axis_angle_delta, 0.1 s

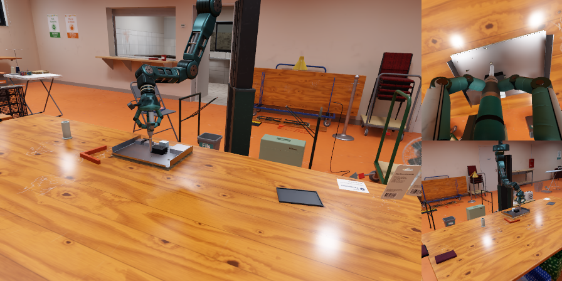R 354 358 141, -2 0 -100, 27 -96 0, 24, tips 0 -21 135, 17 10 134, -18 10 134. Base. Camera 231 1474 494, -12 -93 -34, -99 11 5

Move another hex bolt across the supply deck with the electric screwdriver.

position: 0.8 -2.6 1.6; rotation: -0.53 0.83 -0.15 0.1; gripper: 0.9; thumb: 0.0 1.2 -0.8; index: -1.0 0.5 -0.3; middle: 1.6 -1.8 -1.9
base: 0.0 0.0 0.0
